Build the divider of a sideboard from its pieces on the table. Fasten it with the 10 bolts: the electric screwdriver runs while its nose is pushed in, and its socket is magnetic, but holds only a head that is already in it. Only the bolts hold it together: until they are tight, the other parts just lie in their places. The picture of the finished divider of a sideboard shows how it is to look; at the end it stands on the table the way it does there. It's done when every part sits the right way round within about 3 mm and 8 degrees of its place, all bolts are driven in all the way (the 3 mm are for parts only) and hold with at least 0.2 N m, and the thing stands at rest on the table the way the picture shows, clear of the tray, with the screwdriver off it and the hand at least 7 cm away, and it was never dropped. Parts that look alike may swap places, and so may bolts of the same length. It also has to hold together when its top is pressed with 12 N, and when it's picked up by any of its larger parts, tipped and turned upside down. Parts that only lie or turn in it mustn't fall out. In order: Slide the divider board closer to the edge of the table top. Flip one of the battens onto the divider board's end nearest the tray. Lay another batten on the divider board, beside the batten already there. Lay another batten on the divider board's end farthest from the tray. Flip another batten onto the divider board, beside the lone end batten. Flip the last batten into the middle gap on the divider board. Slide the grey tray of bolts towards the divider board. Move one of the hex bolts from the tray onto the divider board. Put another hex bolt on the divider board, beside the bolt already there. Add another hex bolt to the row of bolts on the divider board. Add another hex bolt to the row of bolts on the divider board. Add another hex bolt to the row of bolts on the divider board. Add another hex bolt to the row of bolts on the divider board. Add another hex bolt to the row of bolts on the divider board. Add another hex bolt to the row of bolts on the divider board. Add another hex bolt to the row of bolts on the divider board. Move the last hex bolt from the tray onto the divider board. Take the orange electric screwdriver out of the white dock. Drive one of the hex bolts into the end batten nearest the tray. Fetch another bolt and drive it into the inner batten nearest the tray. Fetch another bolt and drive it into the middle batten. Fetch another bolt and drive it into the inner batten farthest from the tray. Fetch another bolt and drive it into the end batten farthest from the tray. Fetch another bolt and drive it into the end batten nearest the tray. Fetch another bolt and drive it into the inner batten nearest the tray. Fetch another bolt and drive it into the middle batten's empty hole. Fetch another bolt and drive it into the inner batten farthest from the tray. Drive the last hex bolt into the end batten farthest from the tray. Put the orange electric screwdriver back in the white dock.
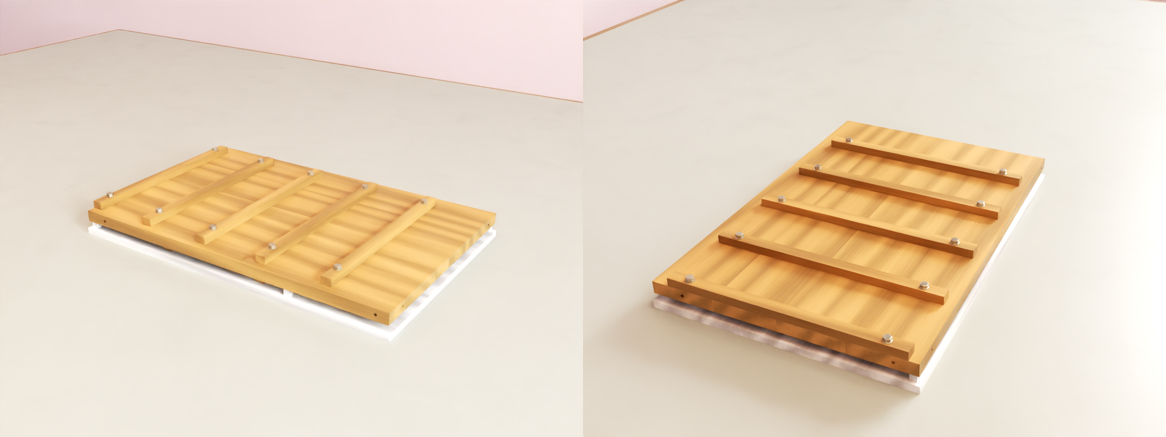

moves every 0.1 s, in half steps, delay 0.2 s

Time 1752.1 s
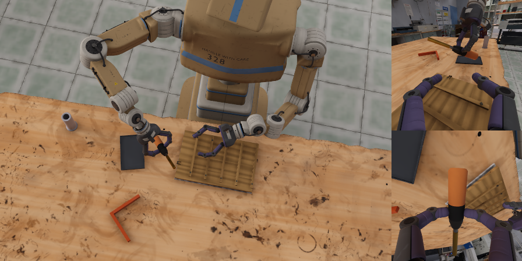C568 R478912393541588476578479559023t500479630i500519630e422837457 L512911398406525475474501597059t500539646i500463646e617918449

R462516501492460538500 L462514492501498493500
R462516499495460538500 L462514492502498495500
R462520499499460538500 L461514493502498495500
R462524499501460538500 L462516492501498493500
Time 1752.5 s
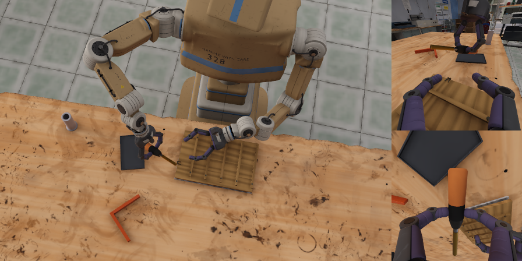C568 R470916393523595480559503581023t500479630i500519630e427831453 L503915396408530474473501596059t500539646i500463646e610917447

R462526501503460537500 L465518493501498493500
R471526501504468530500e530512471 L472516494502498495500
R485528501505476522500 L480514497
R497524499503484514500 L490512498499498498500e495494494
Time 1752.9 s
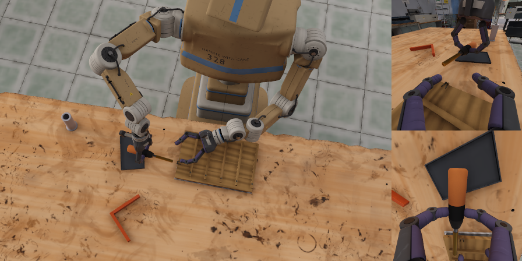C568 R460923392501599485530514595023t500480630i500519630e434829446 L495920394410534474473501596059t500539646i500463646e603915445

R505520497500492509500 L497508499
R509514500 L501508502e506494490
R510510502 L502506504
hold
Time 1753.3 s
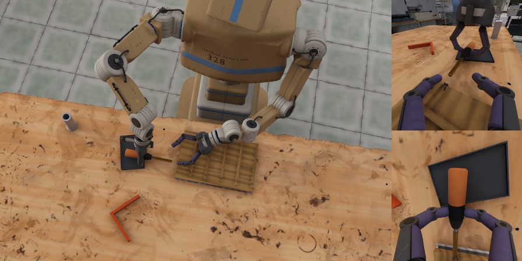C568 R459929392494599487519514597023t500480630i500519630e439832442 L492923393411536473472502596059t500539646i500463646e601914444

hold
hold
hold
hold
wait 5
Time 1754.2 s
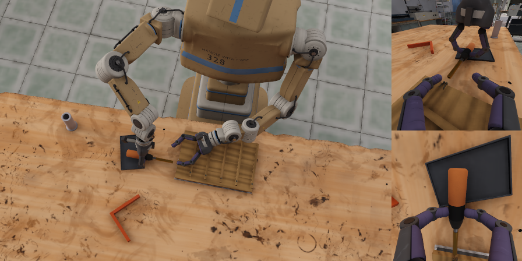C568 R460930392494599486519515597023t500480630i500519630e440833441 L492924393411536473472502596059t500539646i500463646e602914443

hold
hold
hold
hold
hold
hold
hold
hold
hold
hold
hold
hold
hold
hold
hold
hold
hold
hold
hold
hold
Rt500514492
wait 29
L504498503
L504500504
L505502509e506500495
L505506511
Ri500479488 L507506510
L506506508
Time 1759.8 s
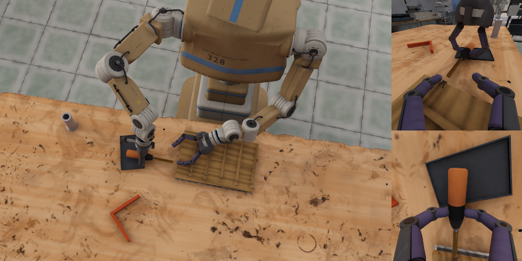C568 R460930392494599486519515597023t500480630i500519630e440833441 L493925394411536473472501596059t500539646i500463646e603914443

L505504506
L504504504
Ri500479487 L503502501
hold
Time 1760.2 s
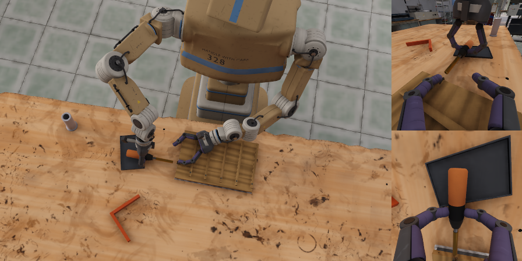C568 R460930392494599486519515597023t500480630i500519630e440833441 L494926395411536473472502596059t500539646i500463646e604915445

hold
hold
hold
hold
